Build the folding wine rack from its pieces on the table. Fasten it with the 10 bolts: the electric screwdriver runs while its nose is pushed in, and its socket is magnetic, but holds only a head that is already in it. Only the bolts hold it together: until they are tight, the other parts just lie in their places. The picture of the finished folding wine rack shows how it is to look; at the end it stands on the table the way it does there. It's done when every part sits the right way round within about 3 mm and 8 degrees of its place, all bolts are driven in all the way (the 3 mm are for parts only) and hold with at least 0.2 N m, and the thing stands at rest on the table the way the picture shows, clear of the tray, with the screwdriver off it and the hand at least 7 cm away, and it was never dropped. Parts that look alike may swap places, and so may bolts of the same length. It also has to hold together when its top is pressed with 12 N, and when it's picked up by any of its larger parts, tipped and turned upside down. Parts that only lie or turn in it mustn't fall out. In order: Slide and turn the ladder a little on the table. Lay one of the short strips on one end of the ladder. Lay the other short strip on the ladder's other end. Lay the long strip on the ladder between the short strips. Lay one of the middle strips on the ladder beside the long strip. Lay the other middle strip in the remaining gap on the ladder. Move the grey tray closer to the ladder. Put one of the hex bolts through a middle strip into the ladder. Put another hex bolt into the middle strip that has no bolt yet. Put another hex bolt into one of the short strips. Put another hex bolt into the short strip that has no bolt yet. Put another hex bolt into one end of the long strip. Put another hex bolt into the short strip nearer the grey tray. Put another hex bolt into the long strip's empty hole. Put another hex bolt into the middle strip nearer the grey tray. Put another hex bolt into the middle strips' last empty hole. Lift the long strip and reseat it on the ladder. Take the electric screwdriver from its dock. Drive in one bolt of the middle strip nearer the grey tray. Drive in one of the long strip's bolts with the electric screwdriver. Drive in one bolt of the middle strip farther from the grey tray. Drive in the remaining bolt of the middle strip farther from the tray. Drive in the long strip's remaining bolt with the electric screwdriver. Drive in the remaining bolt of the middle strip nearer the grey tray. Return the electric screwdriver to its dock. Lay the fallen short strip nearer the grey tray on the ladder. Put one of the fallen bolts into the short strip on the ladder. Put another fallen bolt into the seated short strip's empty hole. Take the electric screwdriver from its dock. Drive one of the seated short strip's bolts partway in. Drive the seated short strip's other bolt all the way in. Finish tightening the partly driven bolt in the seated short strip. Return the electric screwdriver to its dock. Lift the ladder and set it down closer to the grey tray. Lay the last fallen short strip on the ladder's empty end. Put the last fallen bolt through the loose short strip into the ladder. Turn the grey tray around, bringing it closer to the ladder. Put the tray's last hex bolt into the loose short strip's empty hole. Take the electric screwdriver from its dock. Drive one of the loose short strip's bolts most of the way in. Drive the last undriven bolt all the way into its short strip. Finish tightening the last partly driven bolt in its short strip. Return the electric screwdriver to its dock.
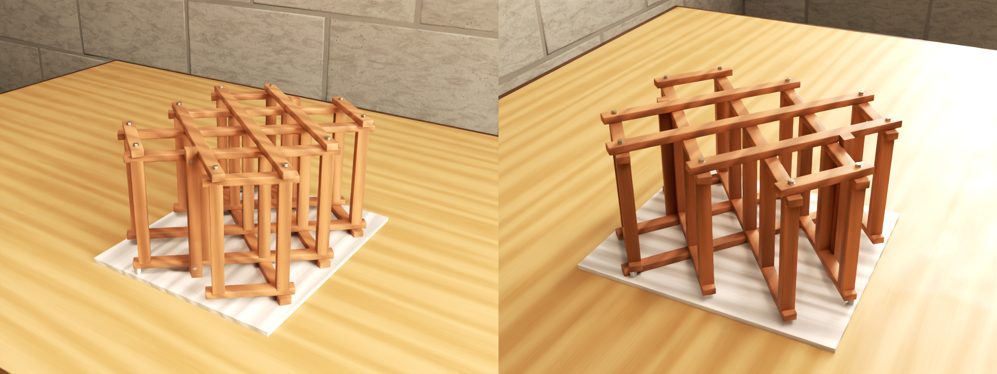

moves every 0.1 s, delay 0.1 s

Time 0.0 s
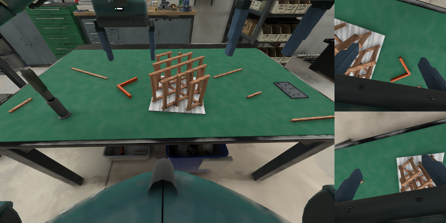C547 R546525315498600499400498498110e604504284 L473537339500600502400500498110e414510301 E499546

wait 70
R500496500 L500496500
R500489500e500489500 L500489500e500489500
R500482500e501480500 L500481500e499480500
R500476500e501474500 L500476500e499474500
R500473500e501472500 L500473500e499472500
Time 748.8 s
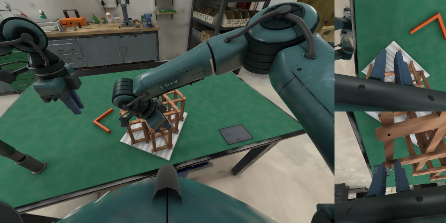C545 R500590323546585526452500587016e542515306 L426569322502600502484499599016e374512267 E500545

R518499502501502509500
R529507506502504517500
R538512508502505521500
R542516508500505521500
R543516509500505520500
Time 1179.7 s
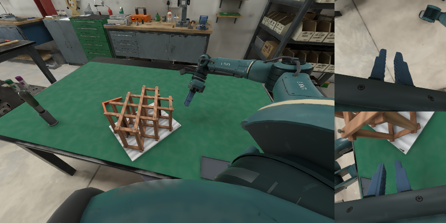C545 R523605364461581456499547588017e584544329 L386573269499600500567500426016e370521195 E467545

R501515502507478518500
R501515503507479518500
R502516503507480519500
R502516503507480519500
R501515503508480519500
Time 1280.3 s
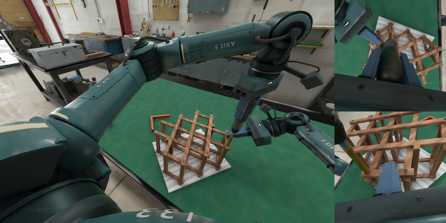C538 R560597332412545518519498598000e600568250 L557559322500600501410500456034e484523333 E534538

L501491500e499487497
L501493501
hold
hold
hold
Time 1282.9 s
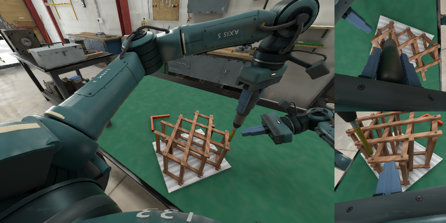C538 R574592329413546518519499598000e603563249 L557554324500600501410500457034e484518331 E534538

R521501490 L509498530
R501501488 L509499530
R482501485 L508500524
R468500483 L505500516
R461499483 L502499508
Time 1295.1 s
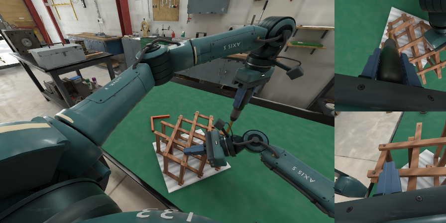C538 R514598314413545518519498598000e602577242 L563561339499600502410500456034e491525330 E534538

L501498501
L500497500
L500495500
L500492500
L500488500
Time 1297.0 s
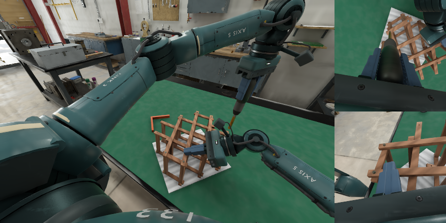C538 R514598313413546518519499598000e602576242 L563553339499600501410499457034e492519327 E534538

R507475499 L500489500
R509474500
R508477499
R506484499
R503491499
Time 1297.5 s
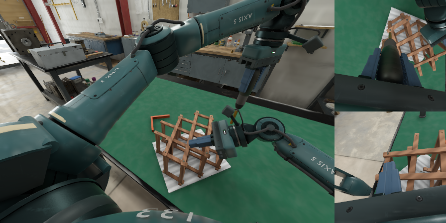C538 R518585313413547517519499598000e605569243 L563546339499600501410499456034e493515325 E534538

hold
hold
R500500500
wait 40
E507500
E523500
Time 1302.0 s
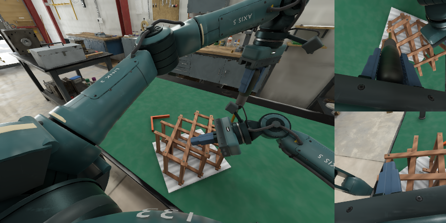C538 R518583313413547517519499598000e606568243 L563546339499600501410499456034e493515325 E534538

E536500
E534500
hold
hold
hold
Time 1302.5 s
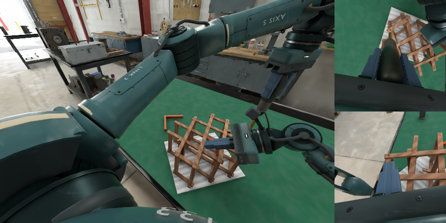C538 R530583309416547529532499595000e607568228 L578546329499600501405499469034e506515325 E541538

hold
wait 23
R501499499 L497499502
R504497498 L493500505
R510494495 L483501513e480494512
R517492490500500499500 L474502519
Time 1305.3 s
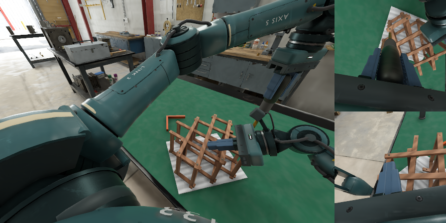C538 R531582308417547530533499594000e607568226 L577547329499600502405499470034e506516326 E542538

R526493483498500494500 L466502526
R533495477495500488500 L463502528e462501522
R538497472494501485500 L460503530
R540499469494501485500 L460503529
R541501468494500485500 L459504530
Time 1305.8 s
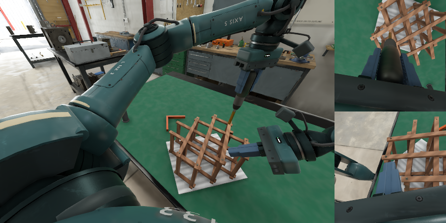C538 R546579298425560528534499594000e614560216 L560549342499600502405500470034e488515337 E542538

R541501468494500484500e512476473 L460503530
R540500468494500484500 L461502530
R540499468494501485500 L461502530
R541499468494501485500 L461502530500499500500e466503505
R542499467494500484500 L460503530
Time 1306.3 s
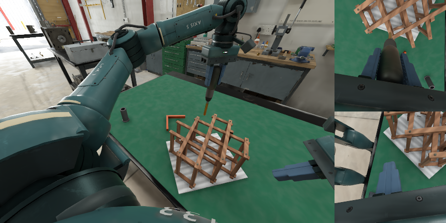C538 R567578281445580521535500594000e620548201 L539550359499600502405500470034e469519343 E542538

R541499468494500484500 L461502530
R541499468494501485500 L461503530
R542499467494501485500 L461504530500500500500
R541499468494501485500 L461504529
R542499468494501484500 L459503528
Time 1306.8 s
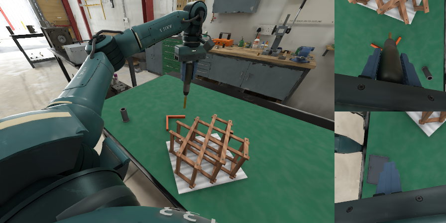C538 R589578264469594512536500593000e620542187 L519553375499600501405500469034e453522345 E542538

R541498469494500484500 L458502526
R538498472495500485500e497492479 L457503521
R533498475496501487500 L455503518
R524498482497501491500 L454504516
R514499489498500495500 L452505515
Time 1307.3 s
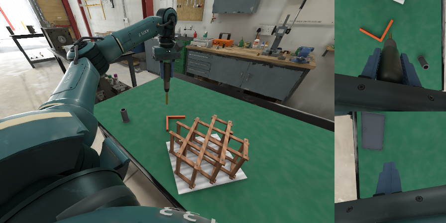C538 R610578248495600504537498593000e619540175 L496556388499600501405500469034e440526344 E542538

R506500496499500498500 L452505515
R502500499 L453504515
L453504514
L453503513
L451503513
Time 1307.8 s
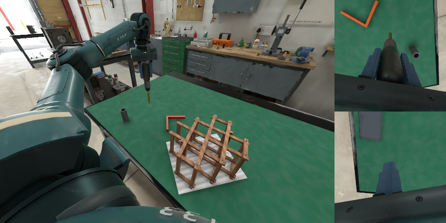C538 R614577245500600502538498593000e618539173 L473559396499600501405500469034e427530340 E542538

L451503513
L452503513
L454504513
L454504513
L456506512
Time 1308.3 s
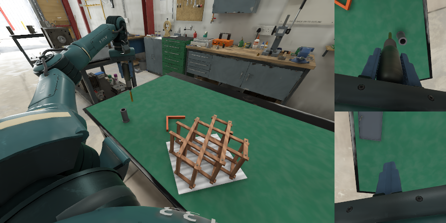C538 R614577245500600502538498593000e618539173 L445561404499600501405500469034e420532337 E542538

L464510510
L474515508
L486519505
L494521502
L499516500
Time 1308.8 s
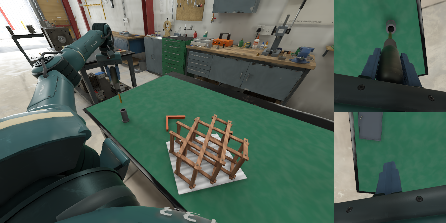C538 R614577245500600502538498593000e618539173 L428569409499600501405499469034e419533336 E542538

L500509499
L500503500
hold
L501499500
hold
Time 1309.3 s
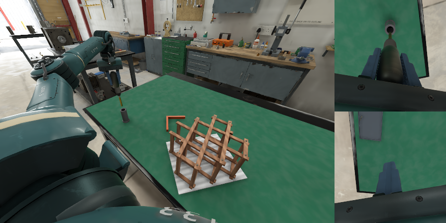C538 R614577245500600502538498593000e618539173 L428574409499600501405499469034e418535336 E542538

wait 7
L500499499
L501501499
L501505498
L502512497
L501518497
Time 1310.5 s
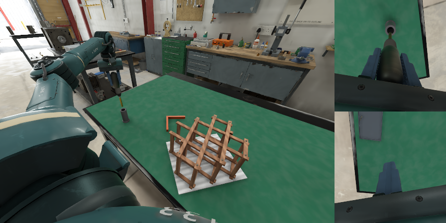C538 R614577245500600502538498593000e618539173 L428575409499600501405499469034e417535335 E542538

L500523497
L500526498
L501527499
L501526499
L500524499
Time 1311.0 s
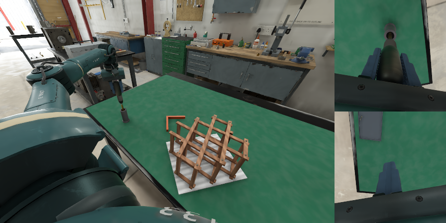C538 R614577245500600502538498593000e618539173 L428588408499600501405499469034e414539333 E542538

L499521499
L500515500
L500509500
L500504500
L500501500
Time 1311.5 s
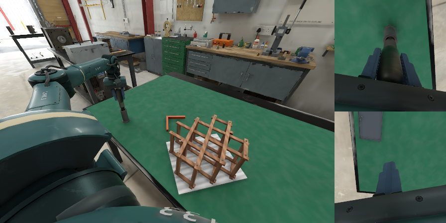C538 R614577245500600502538498593000e618539173 L428598407499600501405499469034e414541333 E542538

hold
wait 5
L500500500
L500502500
L500503500
L500503499
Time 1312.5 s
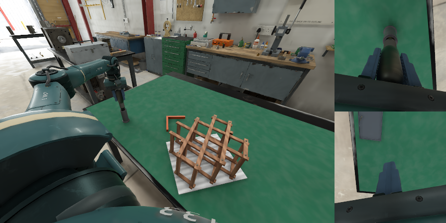C538 R614577245500600502538498593000e618539173 L428599408499600501405499469034e414541333 E542538

L500504499
L499504500
L499504500
L500503500
L500503500
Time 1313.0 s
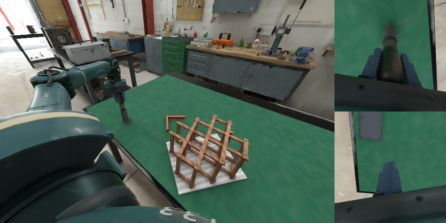C538 R614577245500600502538498593000e618539173 L428602408499600501405499470034e414541333 E542538

L500504500
L500499500
hold
hold
hold
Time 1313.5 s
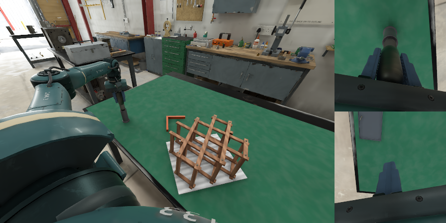C538 R614577245500600502538498593000e618539173 L428602408499600501405499470034e414541333 E542538

hold
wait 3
L500500499500500500528
hold
hold
hold
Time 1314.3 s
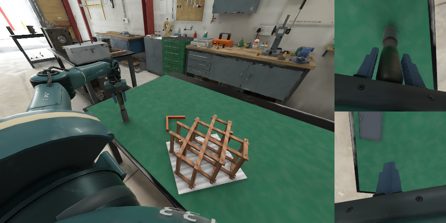C538 R614577245500600502538498593000e618539173 L428602408499600501405499469048e414541333 E542538

hold
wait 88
L500499500
L500496500
L501491500
L500484500
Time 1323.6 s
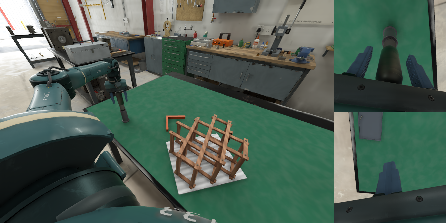C538 R614577245500600502538498593000e618539173 L428602407499600501405499470062e414541333 E542538

L500477500
L500473500
L501471500
L501472500
L504474497
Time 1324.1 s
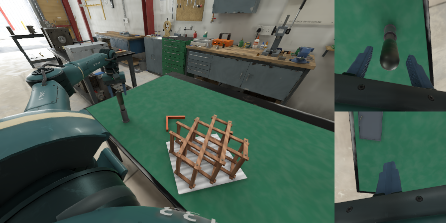C538 R614577245500600502538498593000e618539173 L428590407499600502405499469062e414539333 E542538

L511478493
L521484488
L531490483
L538496478
L542498476
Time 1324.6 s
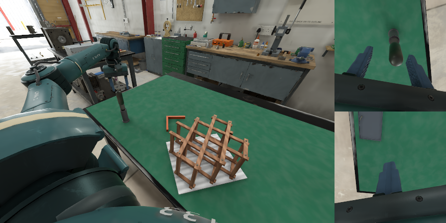C538 R613577245500600502538498593000e618539173 L437579403499600502405499469062e412538332 E542538

L544498475
L544498474
L543499474500501499500
L543498474
L543497474
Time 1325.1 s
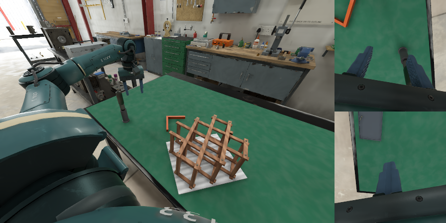C538 R613577245500600502538498593000e618539173 L459578389499600502405500470062e412539332 E542538

L543497474e512495508
L541498475
L537498478
L529499482
L519499489
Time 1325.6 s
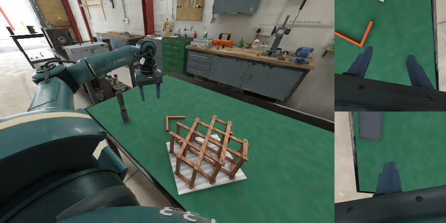C538 R614578245500600502538498593000e618540173 L481578376499600502405500470062e418538336 E542538

L510499494
hold
hold
hold
hold
hold
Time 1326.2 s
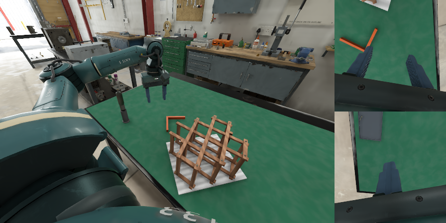C538 R613578245500600502538498593000e618540173 L486577372500600502405500470062e420538337 E542538

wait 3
B499503497
B497506493
B495510488
B493513484
B492517480
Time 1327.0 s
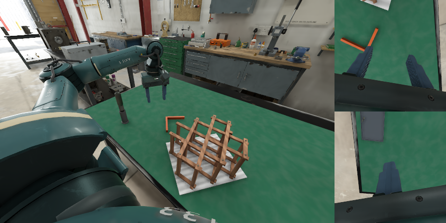C538 R613578245500600502538498593000e619540174 L486577372500600502405500470062e420538337 E542538

B490520476
B489523472
B488526469
B487529466
B485532463
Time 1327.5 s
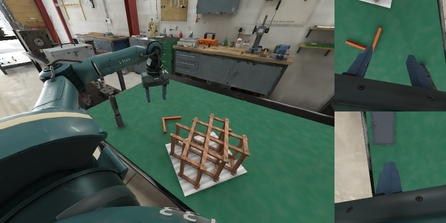C538 R613578245500600502538498593000e620540174 L486577372500600502405500470062e420538336 E542538

B484534459
B483536457
B483537456
B483538455
B482540453
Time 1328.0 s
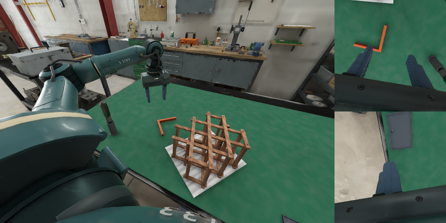C538 R613578245500600502538498593000e621540175 L486577372500600502405500470062e420538336 E542538

B482541452
B481541451
B481541451
B482540452
B482540453
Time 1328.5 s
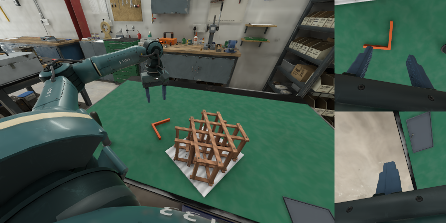C538 R613578245500600502538498593000e621540175 L486577372500600502405500470062e421538335 E542538

B483538455
B483537456
B484535458
B484534460
B485531463
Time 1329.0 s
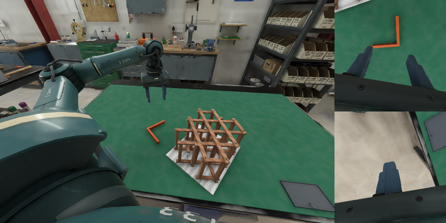C538 R614578245500600502538498593000e621540175 L486577372500600502405500470062e421538336 E542538

B487528466
B488526468
B489523473
B490520476
B492517480
